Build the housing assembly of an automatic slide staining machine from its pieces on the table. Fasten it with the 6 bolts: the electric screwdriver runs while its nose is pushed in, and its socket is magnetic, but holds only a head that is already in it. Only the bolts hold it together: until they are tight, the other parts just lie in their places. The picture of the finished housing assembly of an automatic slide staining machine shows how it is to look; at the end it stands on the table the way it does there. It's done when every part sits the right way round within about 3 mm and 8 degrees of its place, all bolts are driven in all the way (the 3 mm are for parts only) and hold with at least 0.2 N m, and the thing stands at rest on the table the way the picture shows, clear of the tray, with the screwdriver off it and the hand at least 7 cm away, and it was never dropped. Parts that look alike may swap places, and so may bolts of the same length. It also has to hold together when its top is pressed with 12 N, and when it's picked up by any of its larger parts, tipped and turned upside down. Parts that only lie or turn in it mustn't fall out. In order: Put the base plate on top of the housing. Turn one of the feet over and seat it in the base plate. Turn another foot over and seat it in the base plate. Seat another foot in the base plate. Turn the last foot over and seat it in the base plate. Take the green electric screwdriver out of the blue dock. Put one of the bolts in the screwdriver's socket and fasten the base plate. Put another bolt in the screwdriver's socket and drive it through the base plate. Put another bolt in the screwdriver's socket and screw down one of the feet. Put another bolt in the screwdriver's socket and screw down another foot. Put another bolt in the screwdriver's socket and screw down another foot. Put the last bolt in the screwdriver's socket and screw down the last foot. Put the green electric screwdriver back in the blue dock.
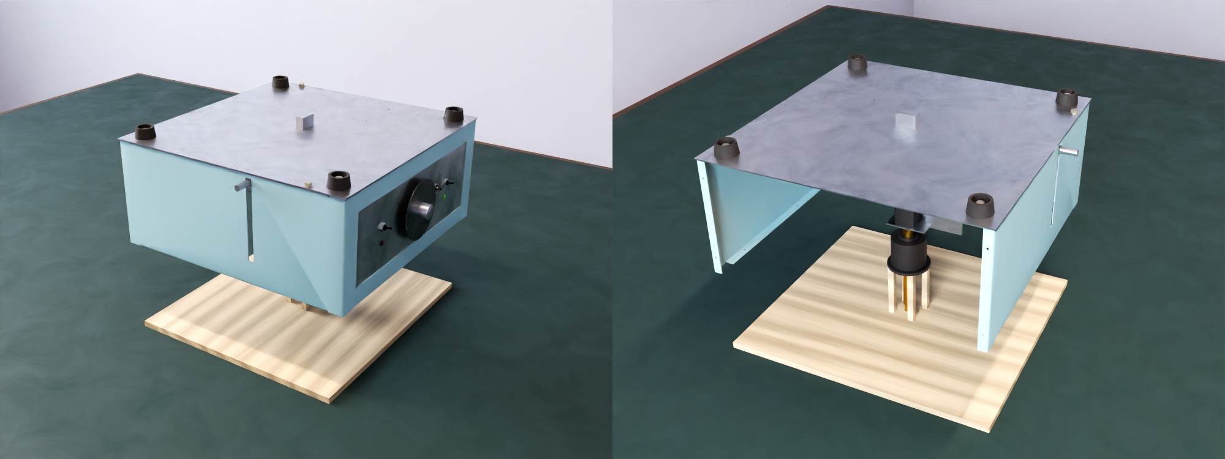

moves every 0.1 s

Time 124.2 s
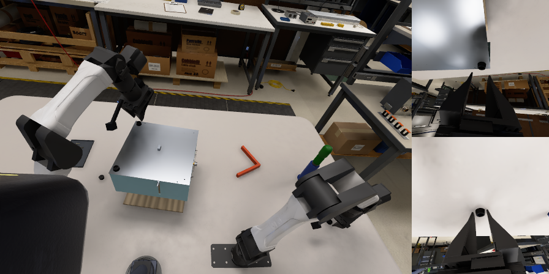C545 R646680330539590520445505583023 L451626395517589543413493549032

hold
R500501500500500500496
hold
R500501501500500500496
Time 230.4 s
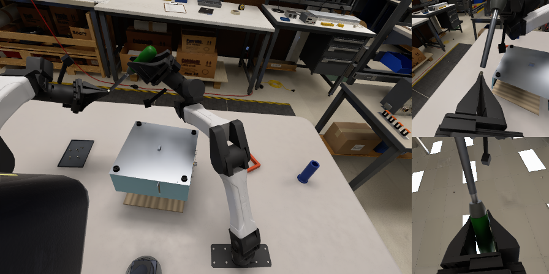C545 R450570398424435496498509400029 L431607399581541541528534410001

L500499500
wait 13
L501499500
L503498500
L504497500
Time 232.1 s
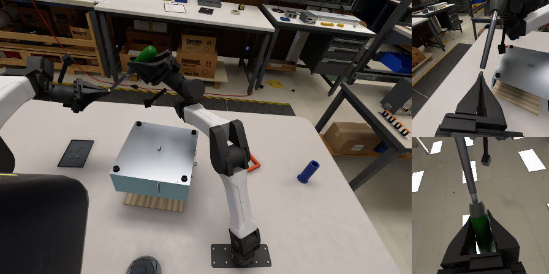C545 R450570398424435496498509400029 L432606399581541541528534410001

L504496500
R503493499 L503496500
R502493499 L502497500501500499500
R503493498501501503500 L502498500
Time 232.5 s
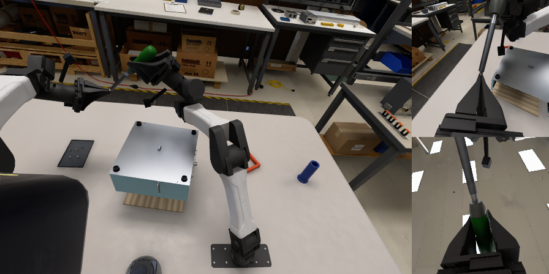C545 R450570398424435496498509400029 L433606399581541542529534410001

L503499500
R503494499 L503500500
L503500499
hold
